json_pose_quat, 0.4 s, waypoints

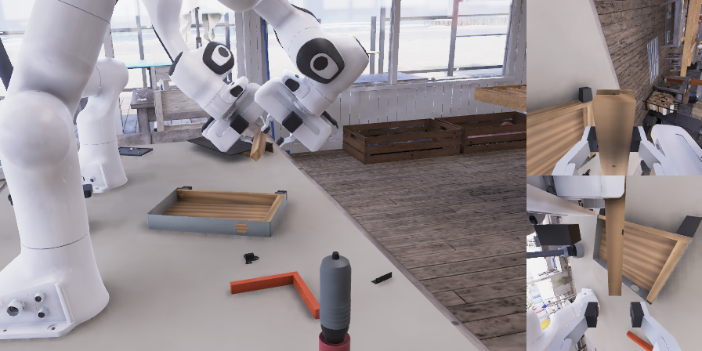R 520 -77 218, -65 28 -70, 71 -11 -70, 35. L 507 47 191, 71 -11 -69, 65 -28 71, 30. Camera 260 -1189 486, 19 93 -31, 98 -21 -4
{"right": {"position": [0.520, -0.077, 0.218], "rotation": [0.338, -0.722, -0.576, 0.182], "gripper": 0.035}, "left": {"position": [0.507, 0.047, 0.191], "rotation": [0.273, 0.748, 0.535, 0.281], "gripper": 0.030}}

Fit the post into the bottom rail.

{"right": {"position": [0.495, -0.069, 0.189], "rotation": [0.332, -0.722, -0.580, 0.183]}, "left": {"position": [0.507, 0.047, 0.192], "rotation": [0.274, 0.749, 0.534, 0.280], "gripper": 0.000}}
